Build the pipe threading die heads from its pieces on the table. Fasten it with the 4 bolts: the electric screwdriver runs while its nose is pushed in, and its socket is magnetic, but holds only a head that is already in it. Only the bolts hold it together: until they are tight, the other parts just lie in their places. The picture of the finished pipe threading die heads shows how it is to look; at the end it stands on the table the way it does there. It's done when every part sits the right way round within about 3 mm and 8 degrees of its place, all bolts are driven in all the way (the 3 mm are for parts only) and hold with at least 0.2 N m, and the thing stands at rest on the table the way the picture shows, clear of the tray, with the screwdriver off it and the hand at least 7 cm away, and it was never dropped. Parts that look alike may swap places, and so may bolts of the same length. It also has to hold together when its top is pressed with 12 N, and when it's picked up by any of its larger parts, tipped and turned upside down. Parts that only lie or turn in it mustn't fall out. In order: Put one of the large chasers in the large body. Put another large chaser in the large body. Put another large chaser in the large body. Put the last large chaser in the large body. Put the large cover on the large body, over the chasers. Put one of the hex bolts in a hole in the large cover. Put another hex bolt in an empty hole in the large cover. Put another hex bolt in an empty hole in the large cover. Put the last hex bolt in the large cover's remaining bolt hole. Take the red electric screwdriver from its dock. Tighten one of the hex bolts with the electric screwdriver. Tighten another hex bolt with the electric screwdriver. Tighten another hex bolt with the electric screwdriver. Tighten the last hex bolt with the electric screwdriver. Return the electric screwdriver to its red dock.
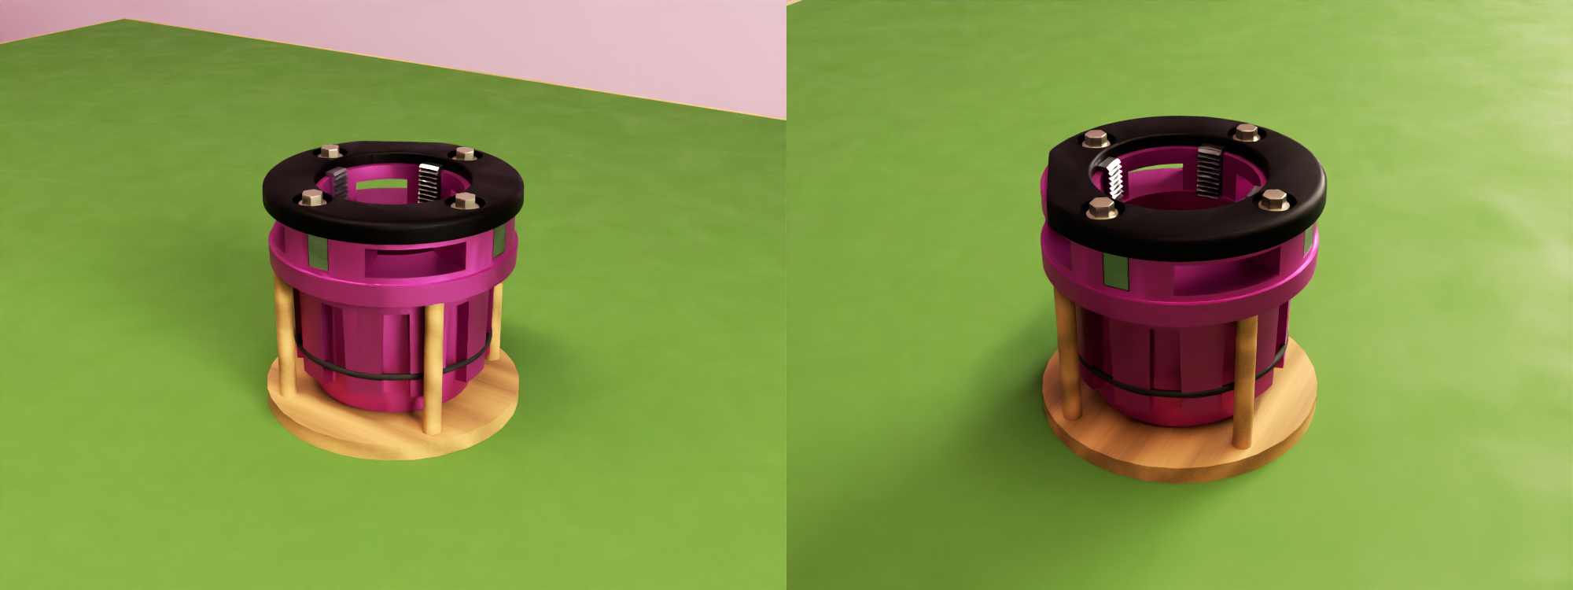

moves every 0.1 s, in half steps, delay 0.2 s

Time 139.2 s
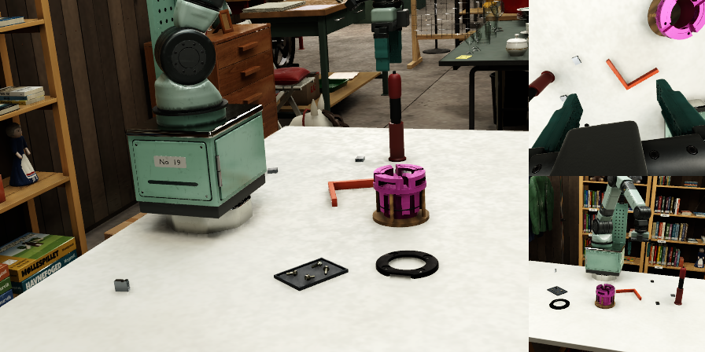C517 R565579696500600500459500409094e498478678

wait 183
R500500500500500500460
R499508503500494500460
R497520508500486500460
R497540517500474500461
R495556524500462500500
R495570528500450500500
R494576531500444500500
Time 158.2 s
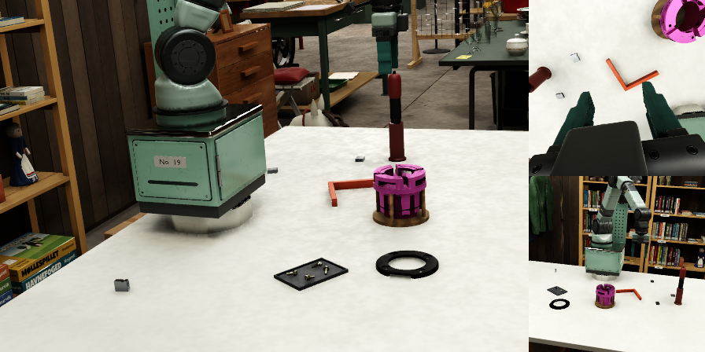C517 R565583697500600500468500405054e499479678

R495582533500442500500
R493582534500442500500
R491580535500442500500
R491576530500444500500
R493574529502446499500
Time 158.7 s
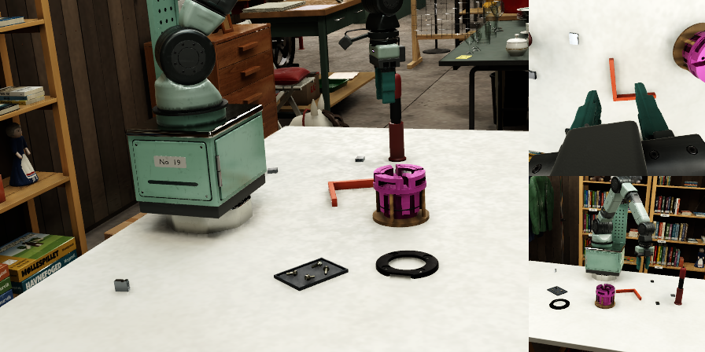C517 R564602705500600500515500401044e510487681

R492578532502444499500
R490574533500448500500
R491564528500452500500
R494548520499464498500
R494530511501478497500
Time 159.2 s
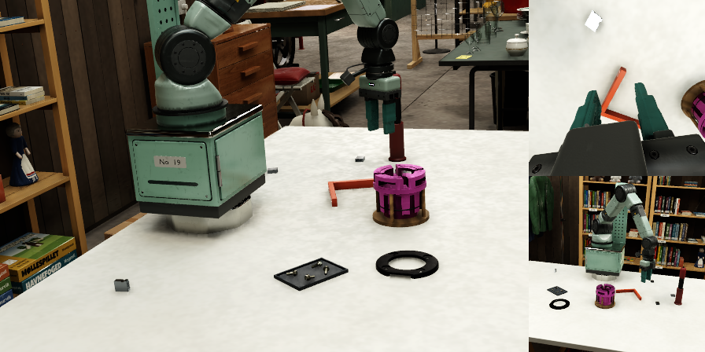C517 R561622713499600500561500421044e521498685

R496516506502490499500
R498506501
hold
hold
hold
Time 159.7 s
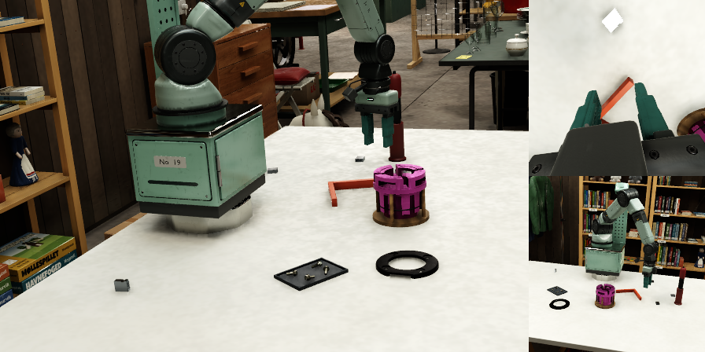C517 R560630716500600500575500434044e524503688

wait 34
R503502501500498500492
R507508501500492500500
R513516501502482499500
R525532502505466496500
R536548502508452494500
R540558506511446495500
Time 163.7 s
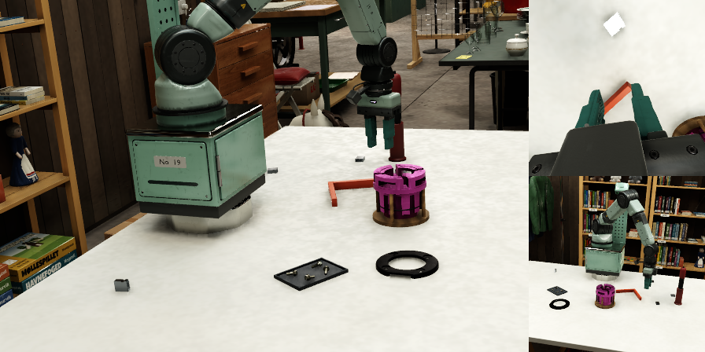C517 R562632717500600501580500440036e526505687

R542556510509450496500
R532548512507462497500
R521536513505476498500
R511520510
R507510506501496497500
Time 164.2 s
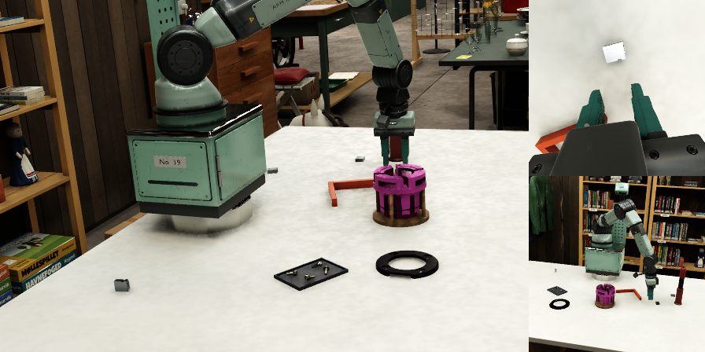C517 R571645719502600509597501477036e536519680

R501504502
R499502498500500500500
hold
hold
hold
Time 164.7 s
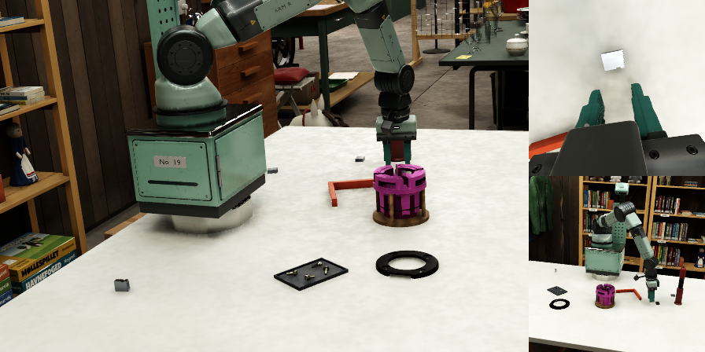C517 R572647720502599510598500480036e537522680

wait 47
R501500502
R500502504
R501504506
R501508508
R502512510
R501516513500502500500
R503516512
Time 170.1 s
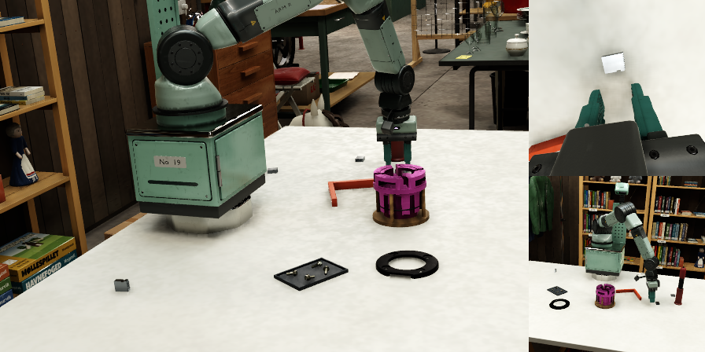C517 R572648721502599510598500480036e538523681

R504514514
R505512511
R504510509
R502506505
R502504505
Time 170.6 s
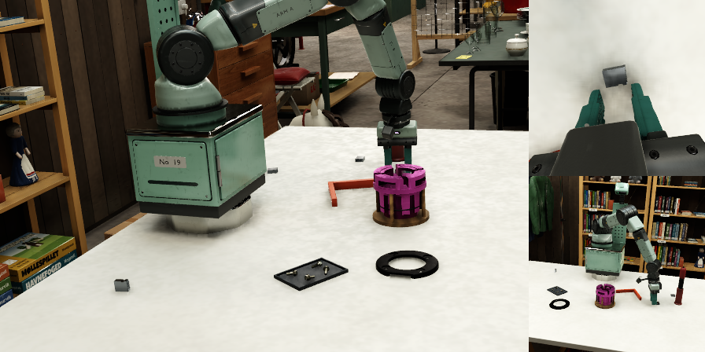C517 R573652724502599510598500479036e538527684

hold
R501502502
hold
hold
hold
hold
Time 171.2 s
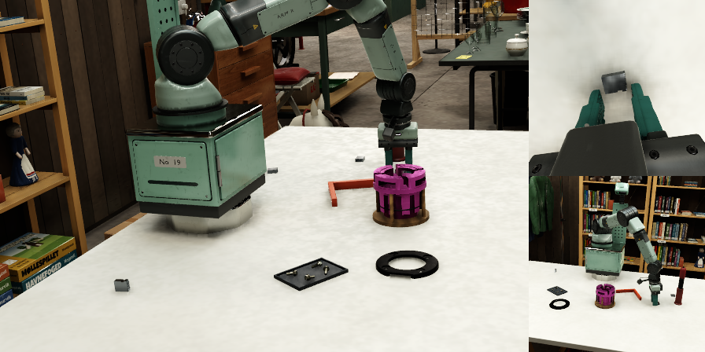C517 R574653725502599510598500479036e539529685

hold
R500502500
hold
R501504502
hold
R502504504
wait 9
R502504504502500499464
hold
hold
hold
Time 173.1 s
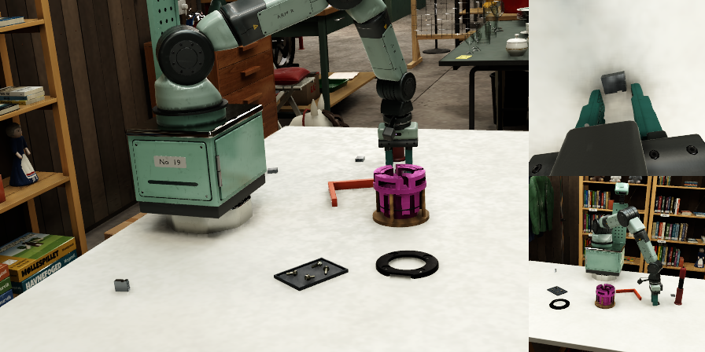C517 R574653725502600509598500479036e539529685

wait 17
R501502502
R500498500
R499490498500500500500
R498480495498500501500
R495466483490498502500
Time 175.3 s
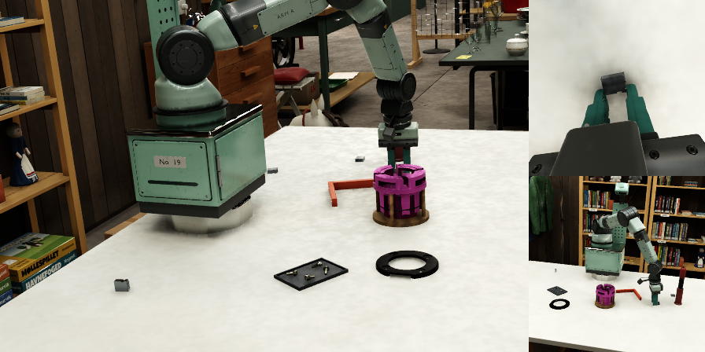C517 R574653725502599510598500479025e539529685

R492456466482496504500
R487446447471496504500
R481442432461496506500
R477438423455494507500
R473440416451492509500
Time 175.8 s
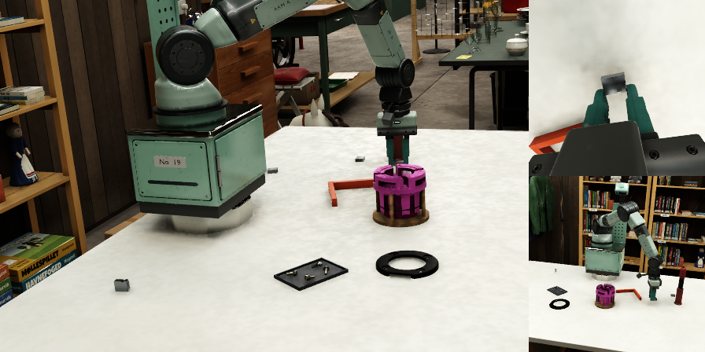C517 R572644719500600498598499481025e535521686

R476442412449492508500
R478442411449492508500
R477446414448494506500
R477452418449494503500
R478458416446492502500
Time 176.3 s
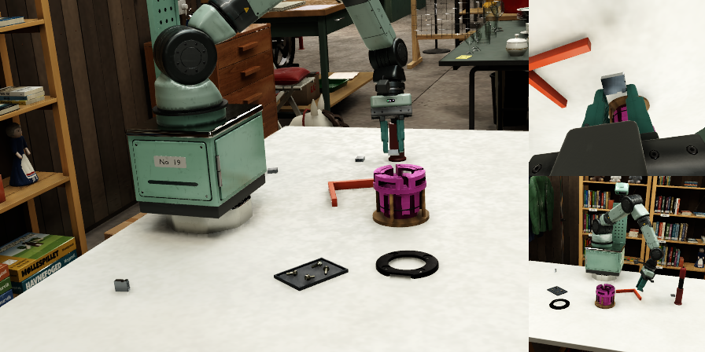C517 R566629698496591458599499488025e528511694

R479462413446492502500
R478468411444492501500
R478472411443490499500
R474478411443490499500
R469482411445490498500
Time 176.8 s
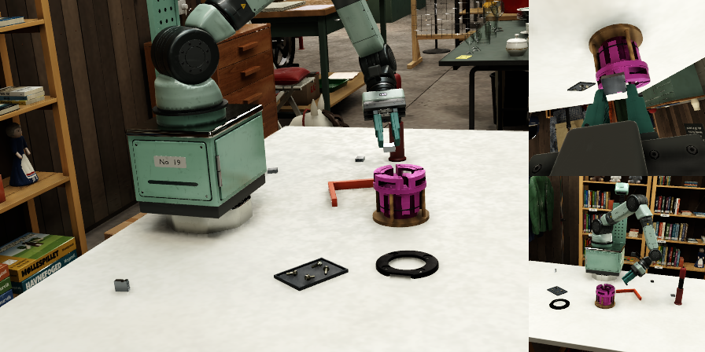C517 R561618676499563422600496495025e524512704

R467490416446490496500
R470500428454492494500
R476510445463494497500
R484514463478496499500
R490514483488498499500
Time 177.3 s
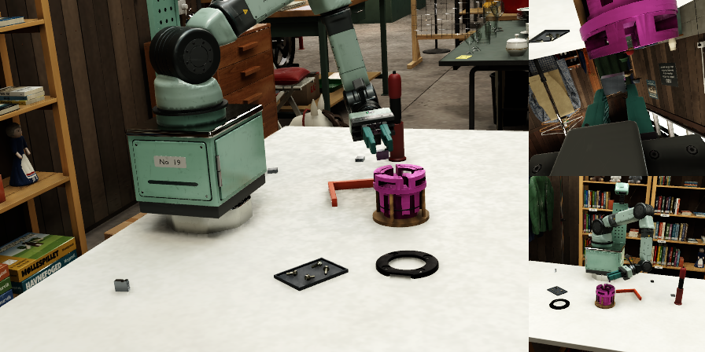C517 R553615654507520402600493506025e524525715

R497510493
R500506500
hold
hold
hold
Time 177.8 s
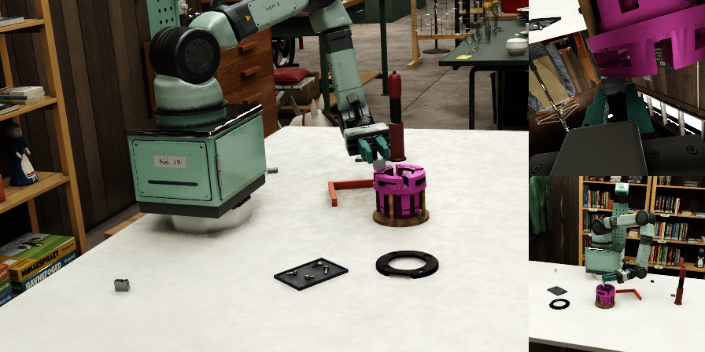C517 R551618649509510401599493509025e526534718

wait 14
R500502500
R498506501
R498508501
R500508500501502502500
R500508500
R500508500
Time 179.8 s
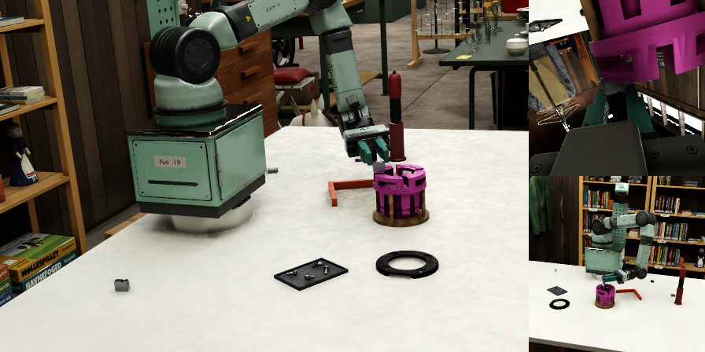C517 R551619650509510401599493509025e526534718

R500508500
R500506500
R500504500
hold
hold
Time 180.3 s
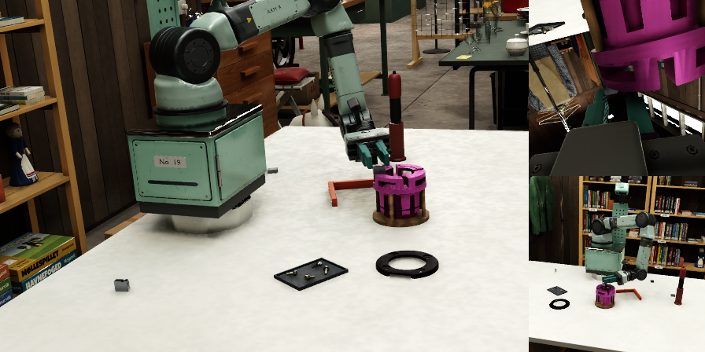C517 R551621650508510401600494508025e527536718

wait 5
R500502500
R502508499500500504500
R502512499500500509500
R502514499500500509500
R501514502500500509500
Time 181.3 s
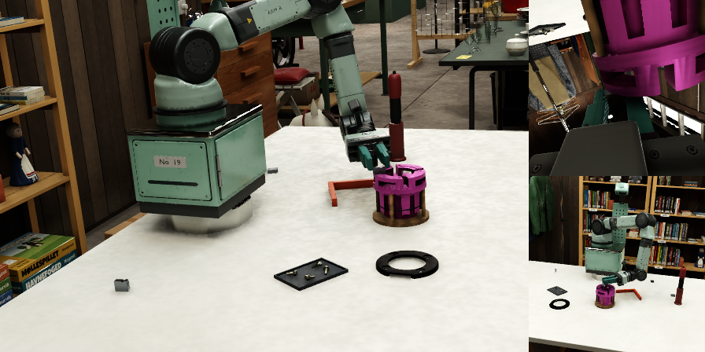C517 R551622650508510401600495508025e527537718

R501512502
R502506499
R502502499
R503502501
R504502500
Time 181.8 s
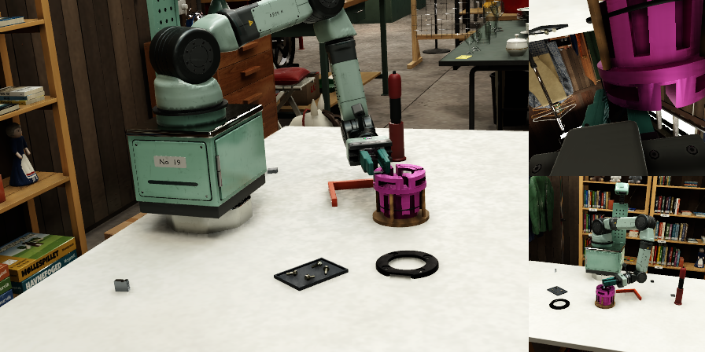C517 R552624650508510401600500508025e528539717

R504502500
R506502499
hold
hold
hold
hold
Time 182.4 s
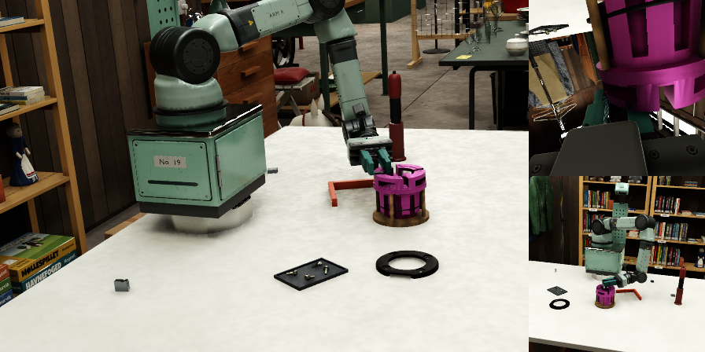C517 R552624650507510401600501507025e528540717

hold
hold
R506504499500498500514
R506504499500498500509
hold
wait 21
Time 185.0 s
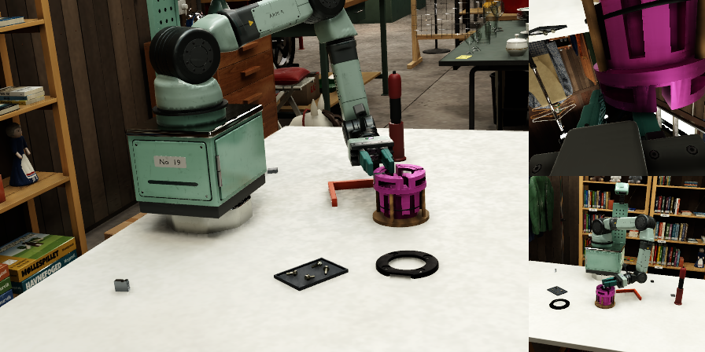C517 R552625650508510401600500508034e528540717

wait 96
R501502502
R500498500
R501492502
R497482503500500500500
R493474510502500499503
R486468522509502500500
R478464538513506501500
R468458556521508502495
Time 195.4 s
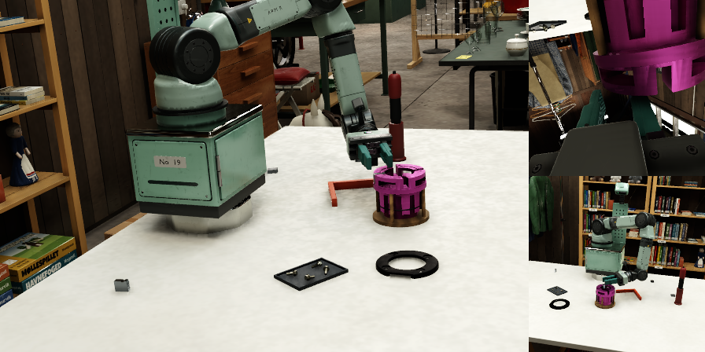C517 R552621651508512401600500508036e527536717

R463458569527508501500
R461460581530508500500
R461466590530510500500
R460470597533512501500
R462476598535512500500
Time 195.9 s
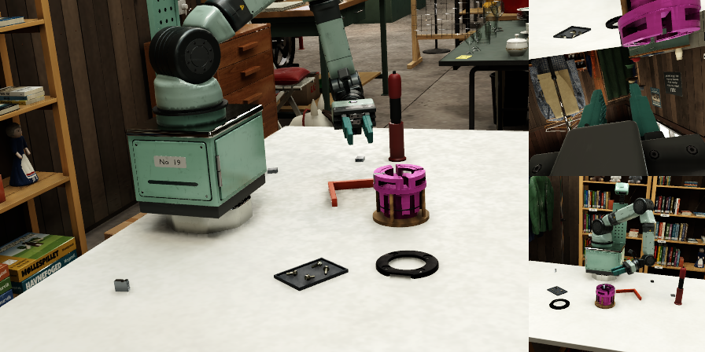C517 R543611667502533405600500502032e519516715

R469482597534512498500
R474490599536512497500
R478500599536512497500
R484512601538512496500
R488520602538512496500
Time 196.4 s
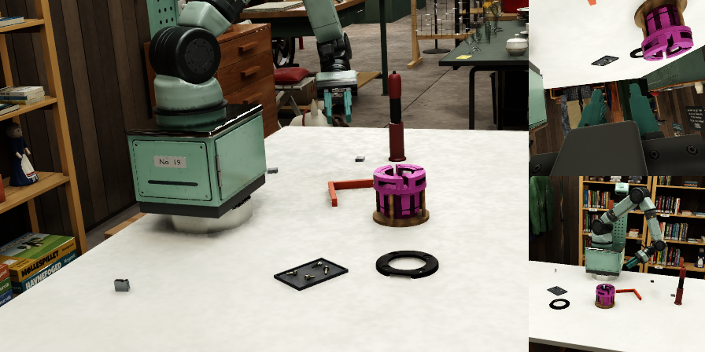C517 R534606692494560420600500492032e510501711

R496526598537512495500
R504532592534512493500
R511540589534512493500
R517544587532510494500
R524548588532510492500
